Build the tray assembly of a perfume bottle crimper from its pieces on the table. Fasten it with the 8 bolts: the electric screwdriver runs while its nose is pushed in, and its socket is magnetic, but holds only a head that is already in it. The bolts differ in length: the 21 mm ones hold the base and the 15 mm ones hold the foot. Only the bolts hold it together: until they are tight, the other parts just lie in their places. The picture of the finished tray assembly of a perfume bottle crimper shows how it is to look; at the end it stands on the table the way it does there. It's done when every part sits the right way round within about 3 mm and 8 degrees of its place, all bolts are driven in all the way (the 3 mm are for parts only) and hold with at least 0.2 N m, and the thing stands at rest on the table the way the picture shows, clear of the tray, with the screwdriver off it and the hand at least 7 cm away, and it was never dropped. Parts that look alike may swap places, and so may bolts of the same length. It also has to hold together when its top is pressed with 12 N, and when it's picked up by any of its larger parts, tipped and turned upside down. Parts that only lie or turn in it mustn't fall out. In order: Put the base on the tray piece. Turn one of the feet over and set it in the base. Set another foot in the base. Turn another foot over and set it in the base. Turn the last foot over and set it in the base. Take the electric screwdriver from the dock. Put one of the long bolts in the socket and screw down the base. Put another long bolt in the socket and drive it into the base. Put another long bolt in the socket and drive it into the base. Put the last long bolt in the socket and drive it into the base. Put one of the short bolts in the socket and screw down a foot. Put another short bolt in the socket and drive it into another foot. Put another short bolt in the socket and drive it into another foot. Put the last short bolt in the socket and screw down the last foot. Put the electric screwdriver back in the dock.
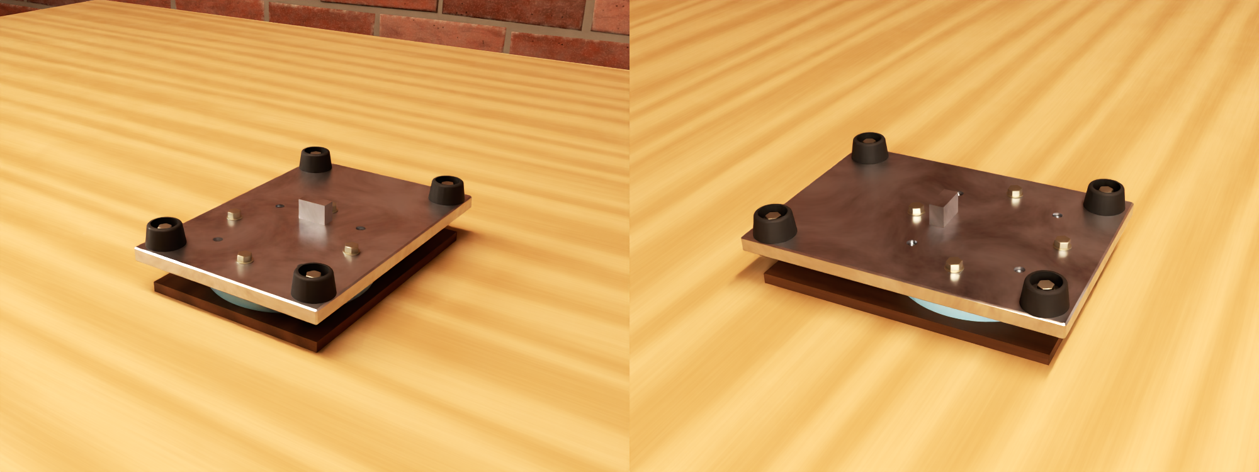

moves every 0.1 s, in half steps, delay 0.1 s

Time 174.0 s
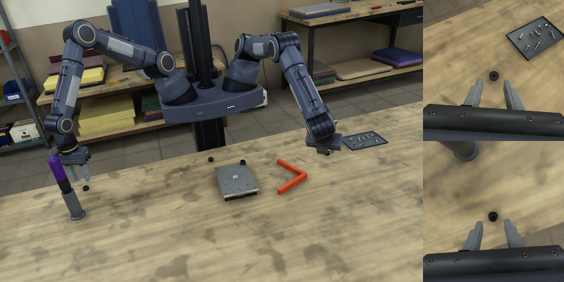C530 R361662482500600499401500511038e383545530 L587665494531575559589499454037e554573521

R500508502
R500516502500500500504
R502526502
R504530503
R504532503
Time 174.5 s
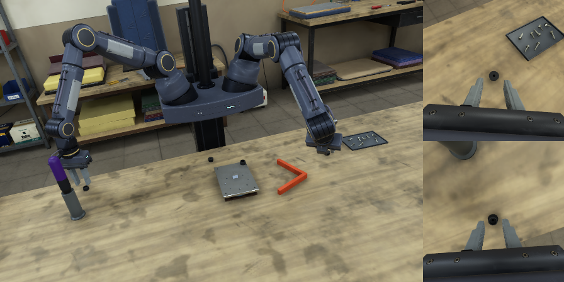C530 R361668482500600500401500511032e382549528 L587665494531575559589499454037e554573521

R502524502
R502518502
R502506502
hold
R502498502
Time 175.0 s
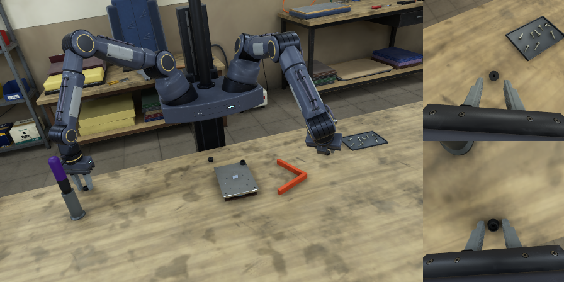C530 R361672482500600499401500511032e381551526 L587665494531575559589499454037e554573521

R502498502500500500468
hold
hold
hold
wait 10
R502492500
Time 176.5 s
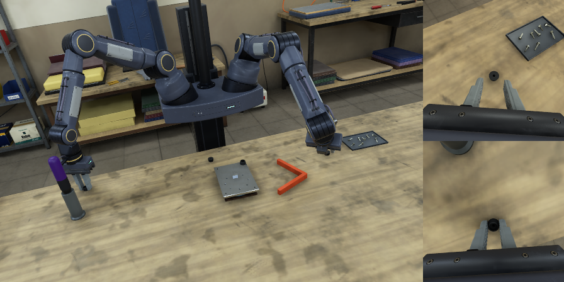C530 R361672482500600500401500511020e381551526 L587665494531575559589499454037e554573521

R502482500
R506466501
R510450500
R525444496
R540446493
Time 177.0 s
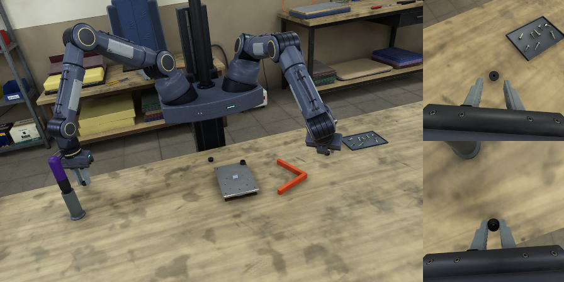C530 R363663481500600499401500511020e384545529 L587665494531575559589499454037e554573521

R561460486
R579478479
R591492477
R595496478
R595498478
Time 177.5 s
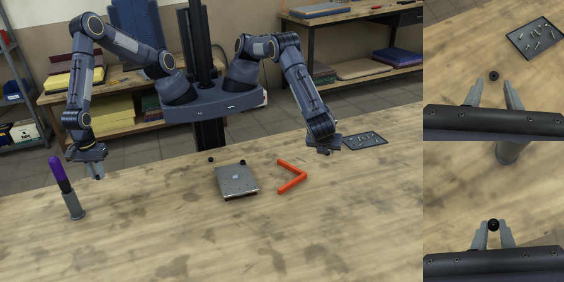C530 R382658476500600500401500511020e392539527 L587665494531575559589499454037e554573521

R597498476
R597498478e541500477
R597496476
R599496476
R599496478
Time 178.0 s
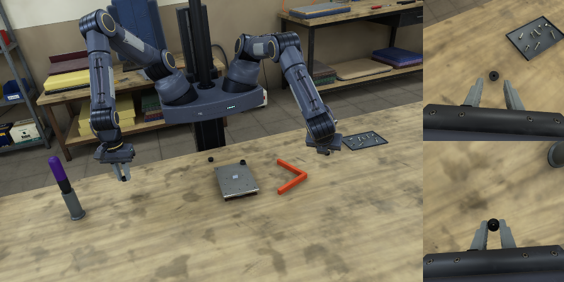C530 R408657469500600500401500511020e403538520 L587665494531575559589499454037e554573521

R597498480
R601498477498500500500
R601496477
R599492476
R595490478
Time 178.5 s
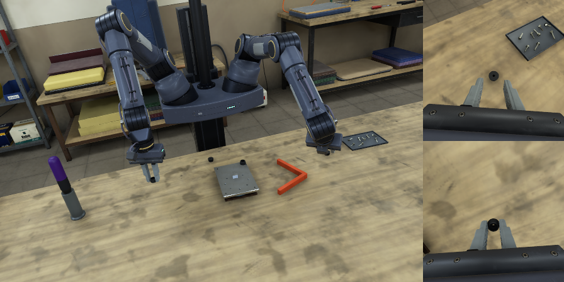C530 R434657463499600499401499511020e418539514 L587665494531575559589499454037e554573521

R595492476
R600496474
R604498473
R602498475
R599496478
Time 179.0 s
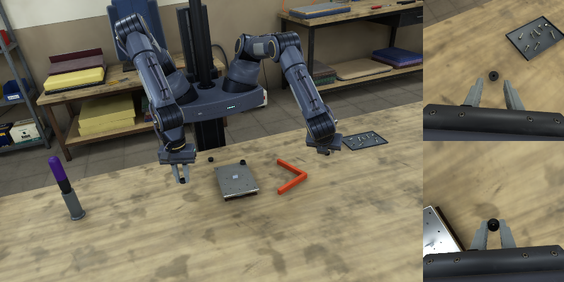C530 R460656456499600500401499511020e434543508 L587665494531575559589499454037e554573521

R597496478
R597498476
R589504477
R572510480
R553516485
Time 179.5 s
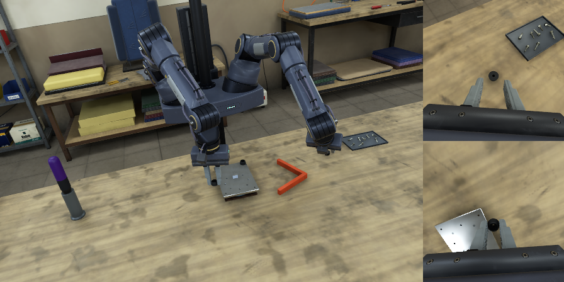C530 R486656450499600500401499511020e450552505 L587665494531575559589499454037e554573521

R534522490
R519522495
R506518499
R500510502
hold
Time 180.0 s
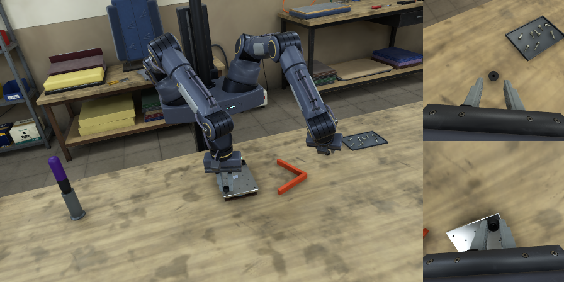C530 R492662448500600500401500511020e457560503 L587665494531575559589499454037e554573521

hold
hold
R500500502
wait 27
R498502502
R495506503
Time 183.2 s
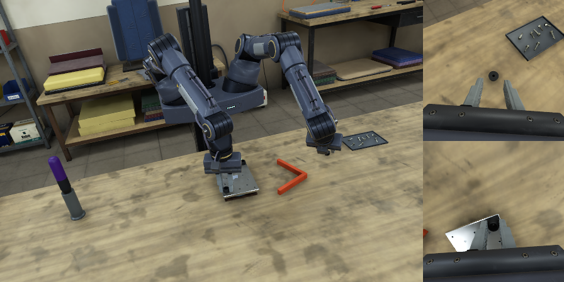C530 R492662448500600500401500511020e457560503 L587665494531575559589499454037e554573521

R493510503e493512493
R495510503
R495508503
R497506504
R497504504500500500514
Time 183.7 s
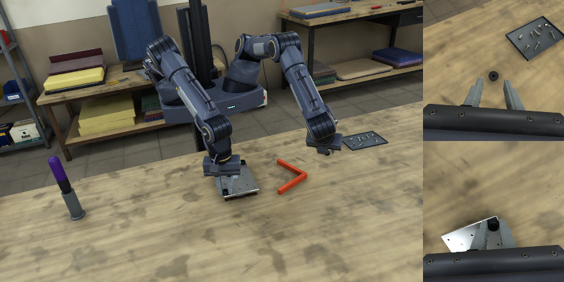C530 R491665448500600500401500511020e456561502 L587665494531575559589499454037e554573521

R500502502500500500510
hold
hold
hold
hold
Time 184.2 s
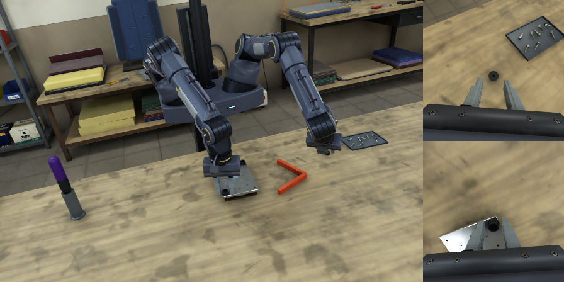C530 R491665448499600500401500511030e456562502 L587665494531575559589499454037e554573521

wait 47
L501500504
L503502507
L504506511
L504512515
L505514517
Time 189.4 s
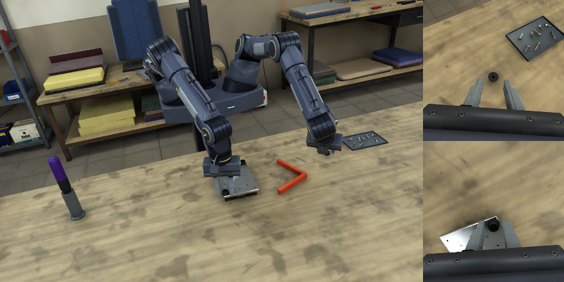C530 R491665448500600500401500511030e456562502 L588666495531575559589499454037e555573521

L507516517
L507514517
L506514515
L502510513
L501506508
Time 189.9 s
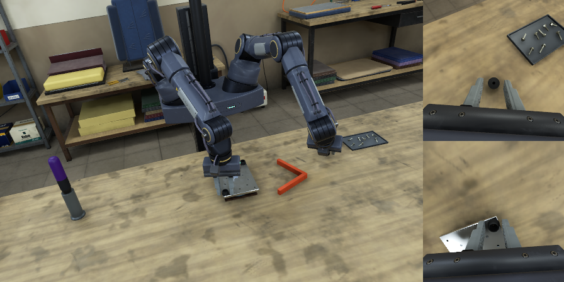C530 R491665448500600500401500511030e456562502 L590671499531575559589499454037e556573522

L501502504
hold
hold
L498498502500500500464
hold
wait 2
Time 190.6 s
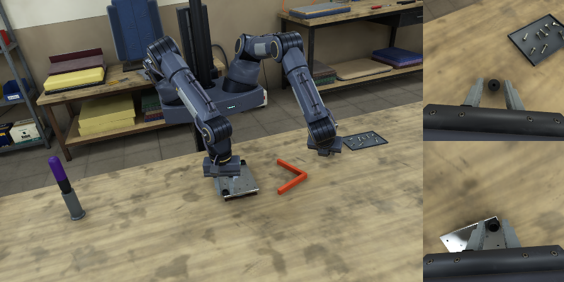C530 R491665448500600500401500511030e456562502 L590671500531575559589499454037e556573522

hold
hold
hold
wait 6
L500498502496500501500
L500498502491500505500
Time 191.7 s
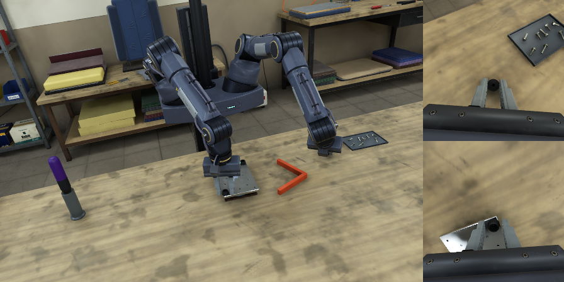C530 R491665448500600500401500511030e456562502 L590671500531575559589499454021e556573522

L500498502485500507500
L500496502478500510500
L500494500471500515500
L498492500467500517500
L500494500466500519500
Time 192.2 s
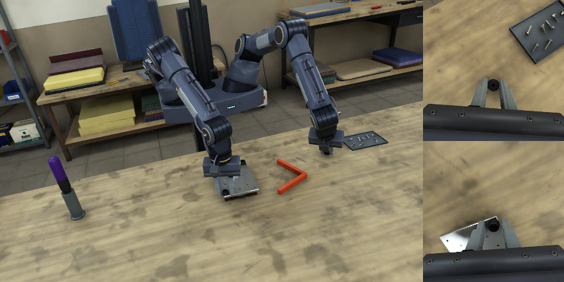C530 R491665448500600500401500511030e456562502 L590671499523587543589499454021e561563526

L500494500464500518500e551452547
L500496502464500518500
L498496502464500518500
L498496500464500518500
L498498498464498518500
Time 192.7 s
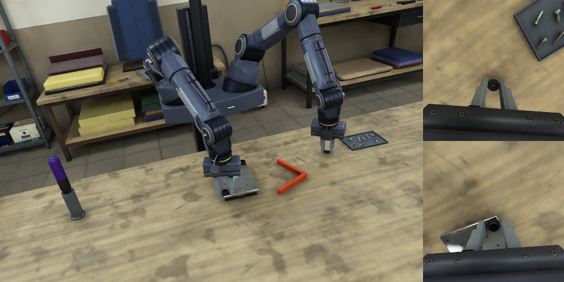C530 R491665448500600500401500511030e456562502 L590670499508599512589499455021e573550539

L498500500466500519500
L498500502466500519500
L498500502464500518500
L498502500464500518500
L498502500464500518500
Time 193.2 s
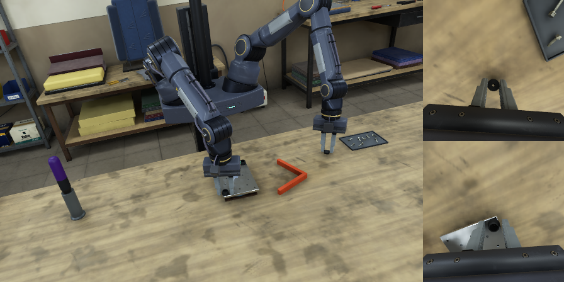C530 R492665448499600500401500511030e456562502 L589670498491598481589499455021e587547553

L498502502464500518500
L498502502464500518500
L496502501464500518500
L498502502469500517500
L498502500473500514500
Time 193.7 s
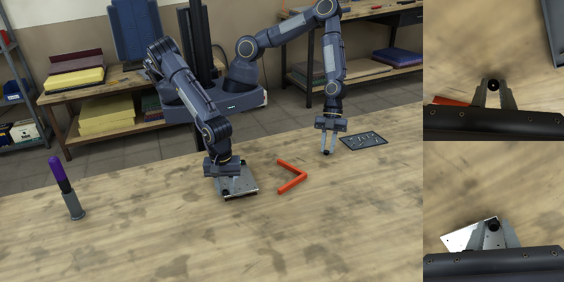C530 R492665448499600500401499511030e456562502 L589671498476584452589499455021e607559575

L498502500480500509500
L496502499487500506515
L496502499493500503509
hold
hold
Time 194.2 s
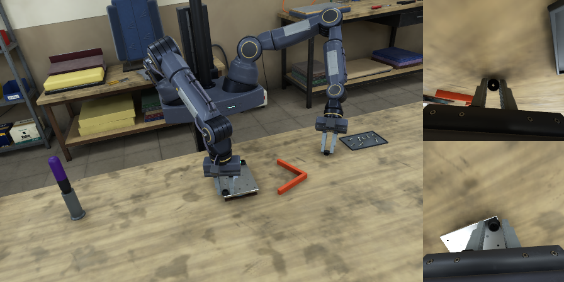C530 R492665448499600500401499511030e456562501 L589671498471575441590499455029e615572589

hold
hold
L498498502
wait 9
L498498502502500498500
L498498502507500497500
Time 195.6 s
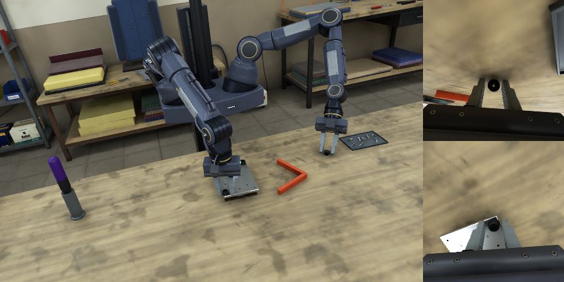C530 R492665448499600500401499511030e456562502 L589671498471575441589499455030e614572589

L498496500513500494500
L498496500520500489500
L496496499527500484500
L496496499533500483500e435430404
L498494500533500483500
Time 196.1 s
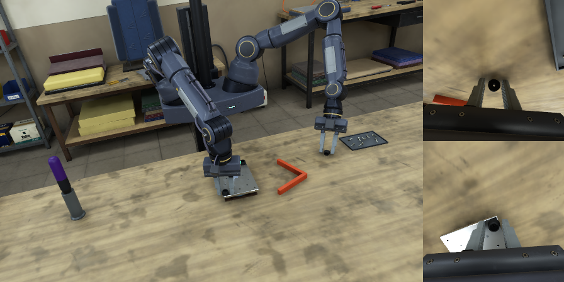C530 R492665448499600500401499511030e456562502 L589671498477585453589499455030e607560575

L498494502534500481500
L498494502536500482500
L498496500536500482500
L498498500534500481500
L498498500534500481500
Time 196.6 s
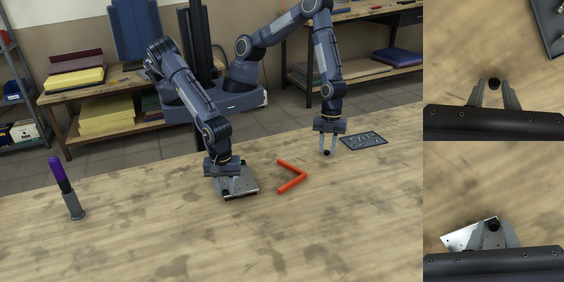C530 R492665448499600500401499511030e456562502 L589671497493599485589499455030e584548550

L498496500534500481500
L498496500536500482500
L498498500536500482500
L498500500534500481500
L498500502534500481500
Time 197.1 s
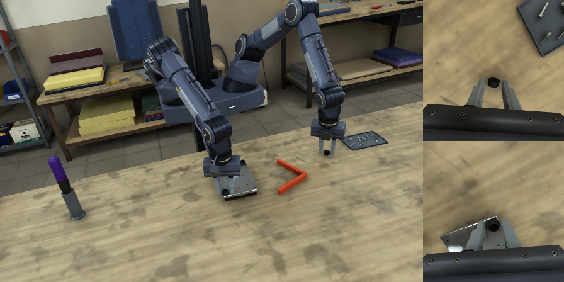C530 R492665448499600500401500511030e456562502 L589671497510598517589499455030e568552535

L500500502533500483500
L500500502533500483500
L498500502536500482500
L498502502536502482500
L500502502533502483500
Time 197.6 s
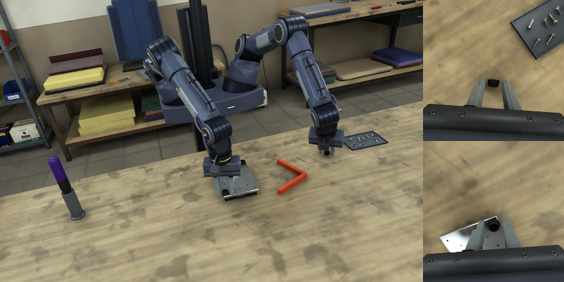C530 R491665448499600500401500511030e456562502 L589671497523587544589499455030e560563526

L502502502531500485500
L500502502529500485500
L500502502520500489500
L498502502514500492500
hold
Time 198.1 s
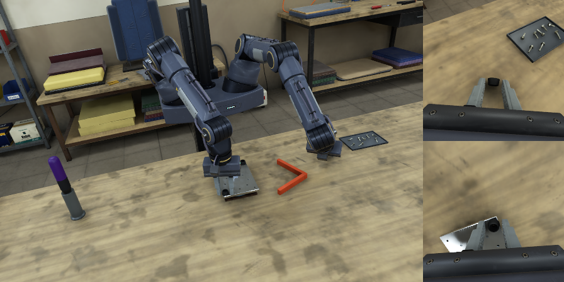C530 R491665448500600500401500511030e456562502 L589672497534569565589499454030e553582519

hold
L500498502500500500471
hold
hold
hold
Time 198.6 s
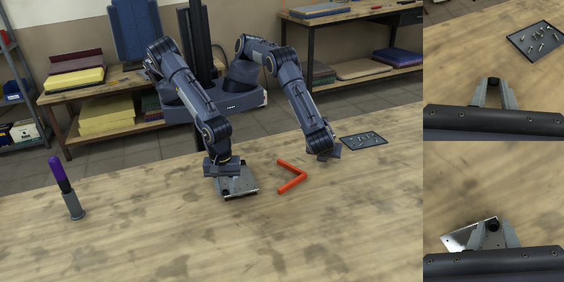C530 R491665448500600500401500511030e456562502 L589672497535566567589499454020e552584519

hold
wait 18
R500490502 L499488504
R499480504 L499476504
R492468509 L498460502
R484458511 L496448497498500502500
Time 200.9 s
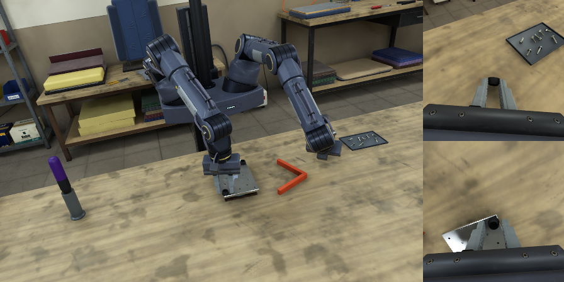C530 R491663448500600500401500510030e456560502 L589669497535566567589499454019e552582519

R466452519 L487446494493500505500e505448509
R451456528 L475456490487500506500
R433460537 L465472482478500510500
R423468546 L454490474473500514500
R419466547 L449496469469500515500
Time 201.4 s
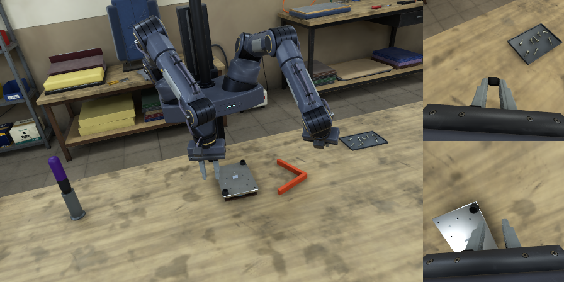C530 R477651456500600499401500510030e445543508 L582659493530578556589499454019e551565522

R417464545 L445502468467500517500
R413464544e439458538 L443502466464500518500
R413468544 L443500466466500519500
R413468546 L443500468466500519500
R411464548 L443498466467500517500
